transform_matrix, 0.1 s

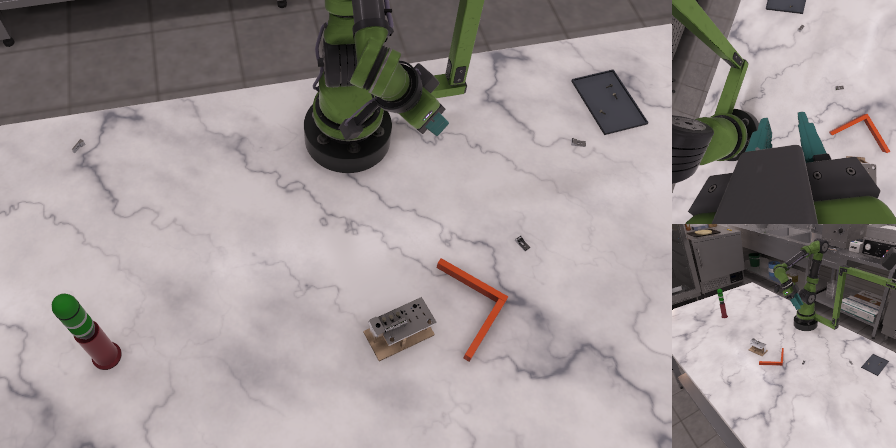R 170 89 251, -24 48 -84, 89 45 1, 39. Camera 816 -187 1096, -49 10 -86, 20 98 0
matrix: -0.382 0.893 -0.237 0.170 0.751 0.449 0.484 0.089 0.539 0.007 -0.842 0.251; gripper: 0.039

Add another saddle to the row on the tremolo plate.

matrix: -0.307 0.932 -0.191 0.176 0.789 0.362 0.497 0.035 0.533 0.002 -0.846 0.261
